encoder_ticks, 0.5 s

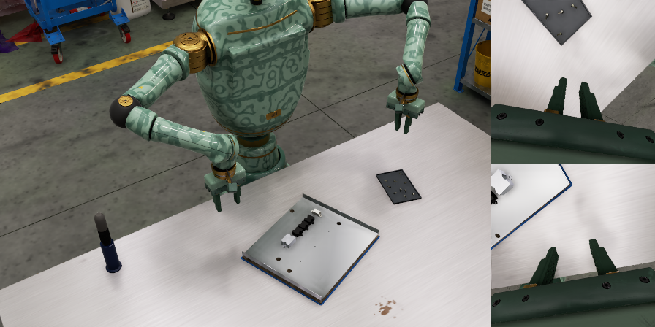R joints 88 67 -97 112 -126 92 19, 426 -337 143, -1 1 -100, -1 -100 -1, 52. L joints 109 61 -123 110 -115 79 135, 436 325 142, 0 0 -100, -95 -32 0, 22. Torso joints 327. Base. Camera 1606 -897 1380, -68 36 -64, 51 86 -5
3054,2812,944,3319,611,3095,2260,52,3291,2740,645,3304,743,2944,3579,22,327,0,0,2048

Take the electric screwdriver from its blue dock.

3122,2940,946,3315,641,3155,1950,52,3279,2690,630,3263,768,2907,3194,12,327,0,0,2048
